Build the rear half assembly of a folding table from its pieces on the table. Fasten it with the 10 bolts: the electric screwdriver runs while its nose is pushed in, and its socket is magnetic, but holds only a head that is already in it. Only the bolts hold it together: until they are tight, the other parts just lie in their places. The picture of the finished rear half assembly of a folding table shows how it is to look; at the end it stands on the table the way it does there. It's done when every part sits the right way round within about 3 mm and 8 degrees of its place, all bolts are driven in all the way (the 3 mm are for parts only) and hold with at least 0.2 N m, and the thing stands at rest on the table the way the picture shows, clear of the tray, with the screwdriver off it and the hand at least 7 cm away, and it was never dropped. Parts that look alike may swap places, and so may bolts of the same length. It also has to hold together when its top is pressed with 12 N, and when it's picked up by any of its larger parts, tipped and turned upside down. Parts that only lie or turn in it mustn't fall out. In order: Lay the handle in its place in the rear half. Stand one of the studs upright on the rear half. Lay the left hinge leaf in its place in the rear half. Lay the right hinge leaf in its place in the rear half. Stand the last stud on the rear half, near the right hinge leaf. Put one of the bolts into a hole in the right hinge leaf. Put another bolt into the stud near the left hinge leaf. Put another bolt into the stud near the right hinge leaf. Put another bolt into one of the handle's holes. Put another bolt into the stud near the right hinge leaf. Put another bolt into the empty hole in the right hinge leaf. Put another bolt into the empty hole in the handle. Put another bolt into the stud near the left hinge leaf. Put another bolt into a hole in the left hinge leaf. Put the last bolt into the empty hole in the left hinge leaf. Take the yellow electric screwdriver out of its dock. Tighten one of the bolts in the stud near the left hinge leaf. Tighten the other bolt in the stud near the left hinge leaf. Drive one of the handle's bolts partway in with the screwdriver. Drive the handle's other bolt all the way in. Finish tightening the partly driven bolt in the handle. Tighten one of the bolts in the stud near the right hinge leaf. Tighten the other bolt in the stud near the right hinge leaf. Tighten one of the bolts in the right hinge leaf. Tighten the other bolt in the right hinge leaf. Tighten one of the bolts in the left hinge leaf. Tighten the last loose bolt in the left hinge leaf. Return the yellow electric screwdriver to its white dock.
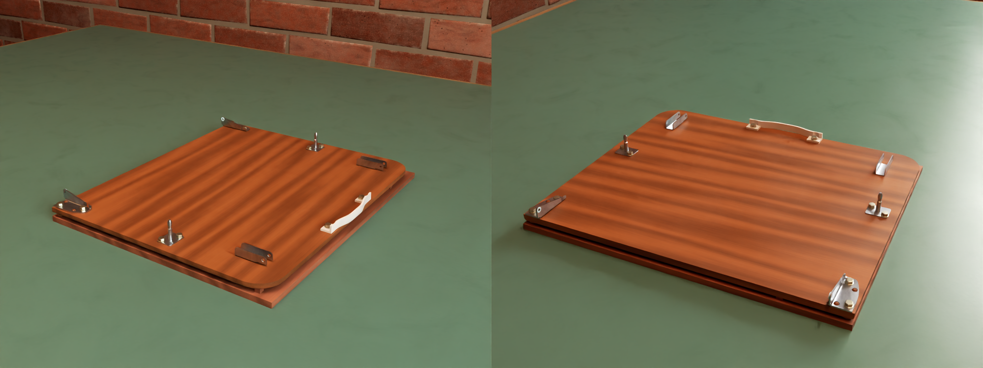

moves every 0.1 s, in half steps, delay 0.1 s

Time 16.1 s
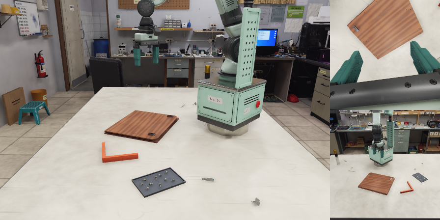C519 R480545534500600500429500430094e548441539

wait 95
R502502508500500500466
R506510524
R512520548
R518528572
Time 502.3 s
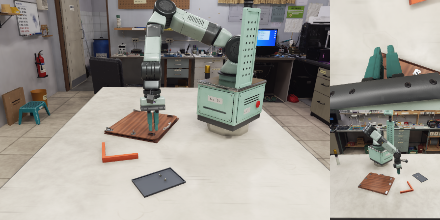C519 R489603481503599490402501482013e497492549

R513520398506486503500e490538401
R514522399506484503500
R516526398505484502500
R516526403505486502500
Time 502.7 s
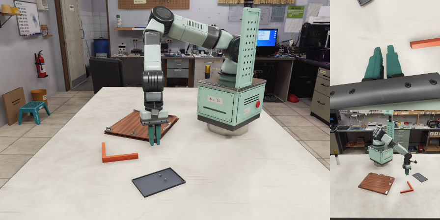C519 R492608459502600495404500471013e495501527

R515524410506488503500e513544414
R514520424504490503500
R512518442504492503500
R507514458
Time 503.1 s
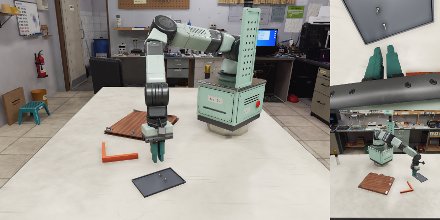C519 R495613439501600500407501462013e497510509

R504510473501496502500
R501504486
hold
hold
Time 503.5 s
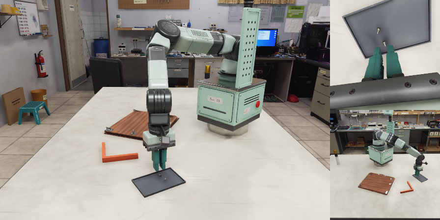C519 R496615433500600501409501459013e500513502

hold
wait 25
R502502499
R502510492
R506518486500498500500
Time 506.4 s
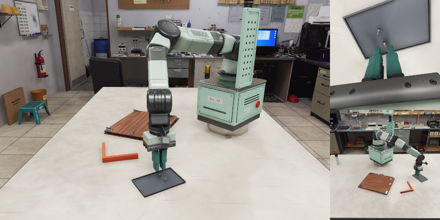C519 R496615432500600501409500459013e500513502

R507520487
R504518491
R501514497
R502512499
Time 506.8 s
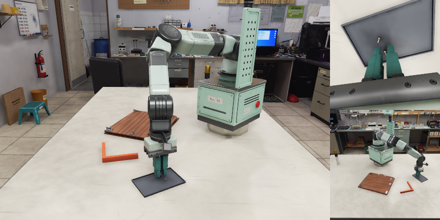C519 R497619430500600501409500459013e501517499

hold
R500502500
hold
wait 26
R500500500500500500497
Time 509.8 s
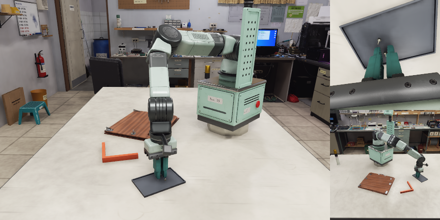C519 R497621430500600501409500459013e501518498

R500500500500500500509
R500500500500500500497
hold
hold
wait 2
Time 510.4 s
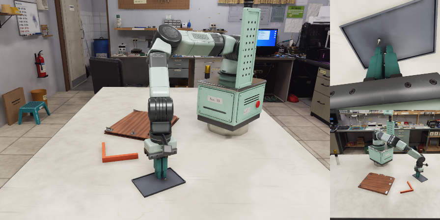C519 R497621430500600501409500459009e501518498

hold
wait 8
R500494500500496500500
R500484500500492500500
R499484498500484500500e496498509
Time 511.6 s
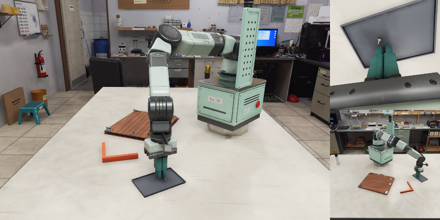C519 R497620430500600501410500457006e501517498

R498492496500472500500
R498500496500466500500
R498500496500462500500
R498500496500462500500
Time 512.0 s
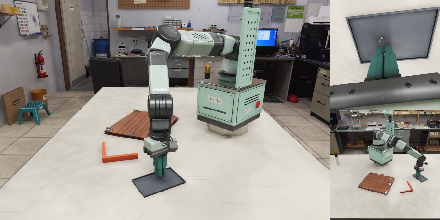C519 R497618429500600501421500439006e500517499

R498500496500462500500
R498500496500464500500
R498500496498462501500e497510506
R499500498498462501500
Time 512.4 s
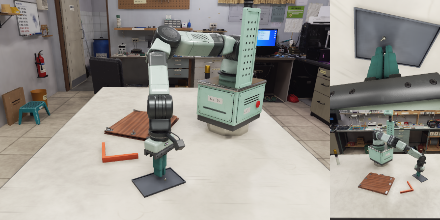C519 R497618429500600501441500419006e500518499

R497500499500464500500
R498500496500462500500
R498500496500464500500
R499500498500468500500
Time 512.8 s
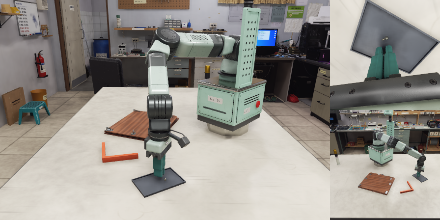C519 R496618428499600500463500407006e500520500

R499500498500474500500
R499502498500480500500
R499504498500486500500
R500510500500490500500
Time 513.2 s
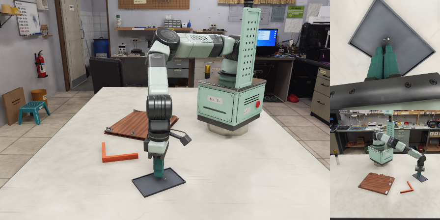C519 R496618428499600500483500402006e500521500

R500514500e498516501
R500512500
hold
hold
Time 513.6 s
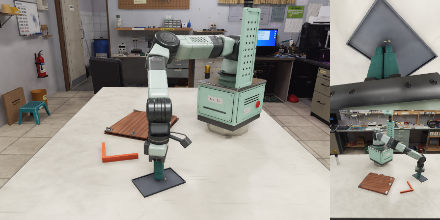C519 R496621428500600500487500401006e500523500

hold
hold
R500500500500500500506
hold
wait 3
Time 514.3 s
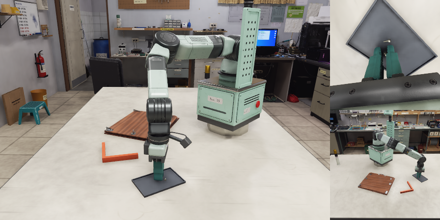C519 R496621428500600500487500401012e500523500

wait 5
R500494500501500502500
R498480501500500504500
R498470501502500512500
R496470502503500523500
R496474500503500528500
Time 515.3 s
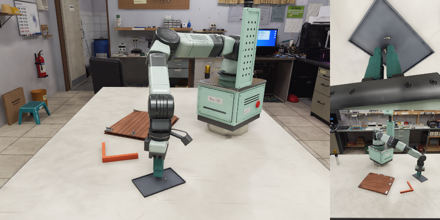C519 R496618428497600500487500401012e500519499

R496476500503500528500
R496478502504500525500
R498480501503500523500
R498486501502500517500
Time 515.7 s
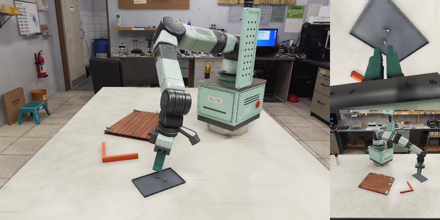C519 R495612428477597503487500401012e504510494

R497490499501500511500
R498494501501500506500
hold
R500500500
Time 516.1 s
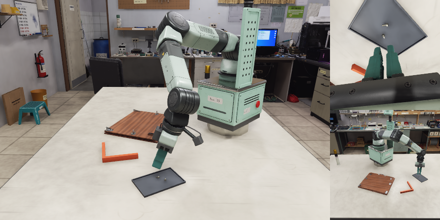C519 R494609428466594504487500401012e507507492

hold
hold
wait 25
R500504500501500506500
R500506500503500514500e509504484
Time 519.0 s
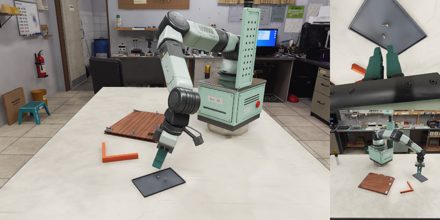C519 R494609428465594505487500401012e507507492

R500510500503498523500
R498512501503498530500
R498514501503498535500
R500514500505500536500
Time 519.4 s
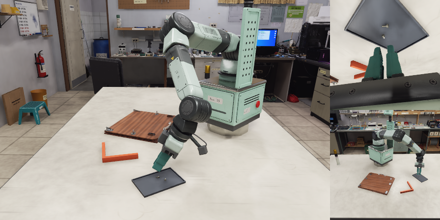C519 R494611428451587506488500401012e510507486

R502514499505500536500
R500512500504498534500
R500508500503498530500
R502506499502498524500
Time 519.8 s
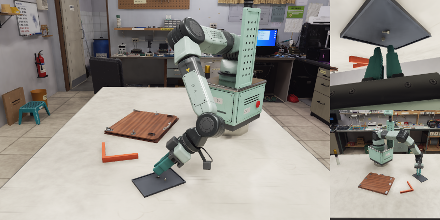C519 R494614428428569509489501401012e518512476

R502510499502498517500
R500512500502500512500
R500514500500500509500
R501516502
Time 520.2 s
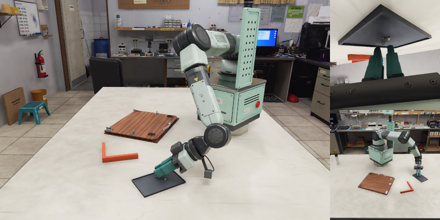C519 R494616428420560509489500401012e523516470

R498510501
R500504500
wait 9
R500500500500500500497
hold
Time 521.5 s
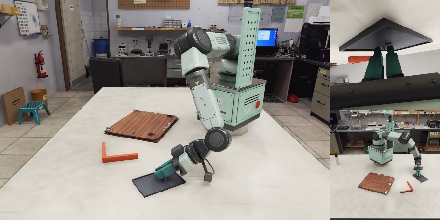C519 R494618428420559508490500401012e524518470

hold
R500500500500500500497
hold
hold
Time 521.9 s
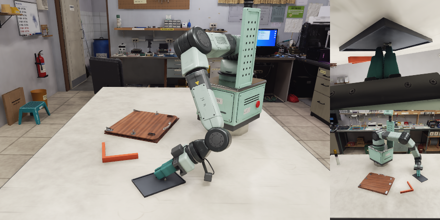C519 R494618428420559508490500401006e524518470

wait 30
R500494500501500497500
R500478500500500496500
R498472501498500488500
R497476499498500476500
R496482500498502467500
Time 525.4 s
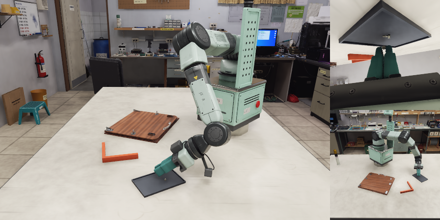C519 R494614428423563508490500401006e522514472

R497482504496502463500
R498482508496502463500e456472558
R496482514495504464500
R494482526495508464500
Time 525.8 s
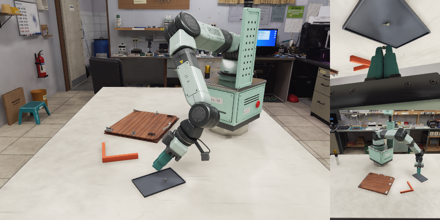C519 R494611429441581507489501401006e514507482

R494482544495514469500
R491482568495522473500
R487488591496528480500
R484490602496534484500
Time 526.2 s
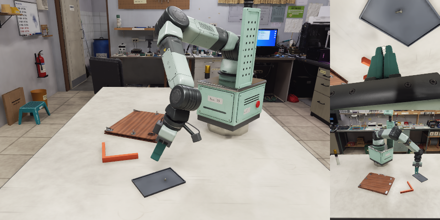C519 R492607438462592508478500402006e505501497

R484492602496534484500e470478588
R485492603494534485500
R485494603492534486500
R484496602493534488500
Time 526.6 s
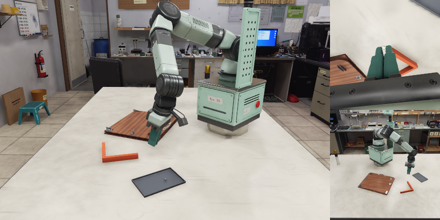C519 R489605461476596512455500411006e499495516

R485498603493534488500e490486600
R484496602491534487500
R482496602491534487500
R481498601490532490500
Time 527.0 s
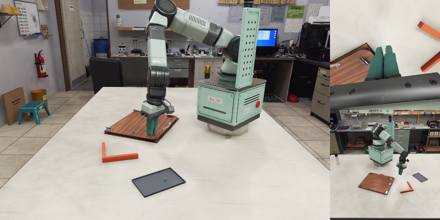C519 R486604483488599510434500425006e497491537

R481500601488532490500e514492603
R482500598488534490500
R481502596488534490500
R482504598488534490500e530506602
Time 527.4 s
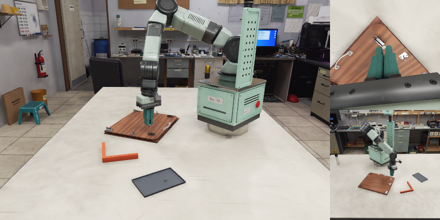C519 R482604504497600503417500444006e501489559

R483504600487534493500
R481504596486532494500
R480504599486532494500e546516595
R480506594486532496500
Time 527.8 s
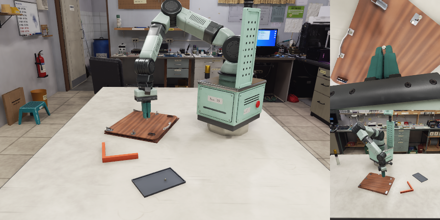C519 R479605526503600493406500466006e508490581

R479506597487534498500
R477508601486534499500e556530583
R477508596484534500500
R477510596484532500500
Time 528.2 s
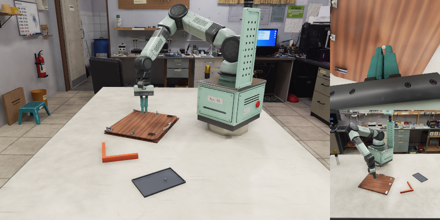C519 R474606547502598482400500491006e520495599

R475510597485532501500e555540564
R478512598488534502500
R481512592488532502500
R483512582488526502500e545542542
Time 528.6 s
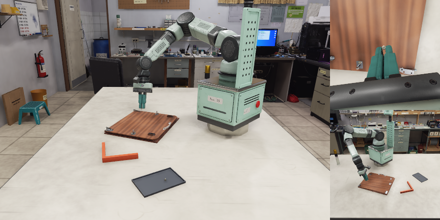C519 R470608568495596471401500515006e532503613

R484510568490522503500
R488508550493518504500
R492504532496512502500
R495502521498506501500
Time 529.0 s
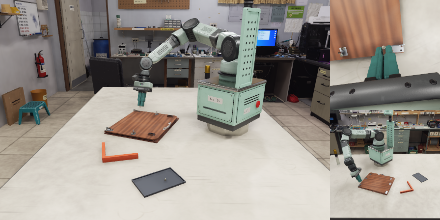C519 R467610583488593465405500532006e539510620

hold
hold
hold
R500500500
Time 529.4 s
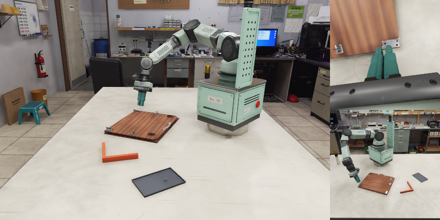C519 R466610585487592464406500535006e540511621

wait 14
R498508496
R495520491
R495524491
R498520496
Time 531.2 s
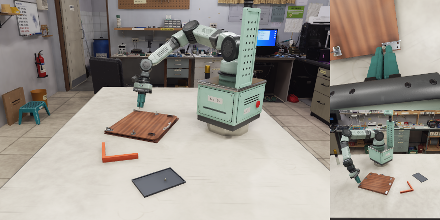C519 R465613584487592464406500534006e539512620

R500514500
R500510500
hold
R500504500
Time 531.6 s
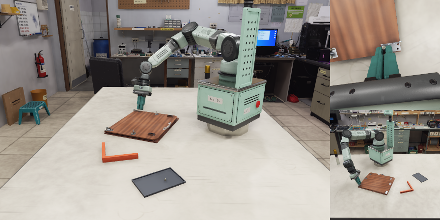C519 R465616584487592464406500535006e538514620

hold
R500504500
hold
hold
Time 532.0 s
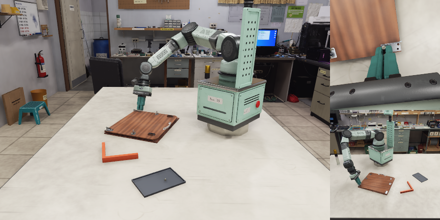C519 R465617584487592464406500535006e538515620

R500500500
hold
hold
hold
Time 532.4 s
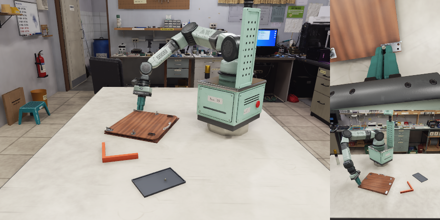C519 R465617584487592464406500535006e538515620

Re451432456
hold
hold
hold
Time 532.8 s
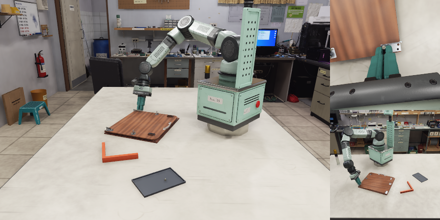C519 R465617584487592464406500535006e532506614

R500502500
hold
hold
hold
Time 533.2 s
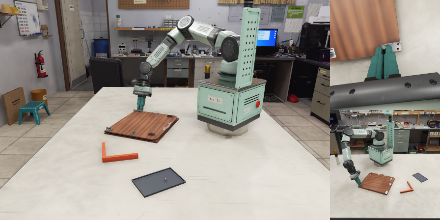C519 R465617584487592464406500535006e532507614

hold
hold
Re492492493
hold
